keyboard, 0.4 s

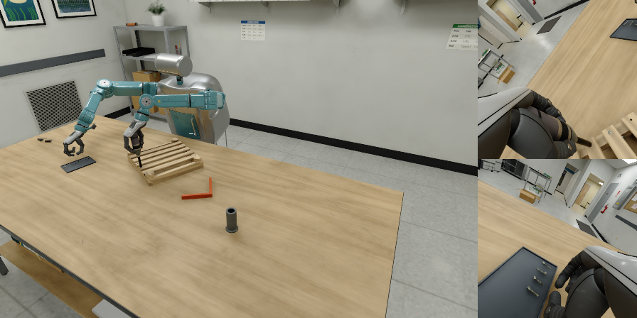R -894 733 1369, 9 96 -25, -72 -11 -68, 1, tips 18 36 106, 18 59 108, 7 44 74. L -486 606 1199, 9 100 4, 70 -9 70, 25, tips 19 -27 123, 23 -67 124, 6 -67 124. Base. Camera 761, -1 49 87, 100 2 0

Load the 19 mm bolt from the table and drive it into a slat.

R> x1 L> f4 x15
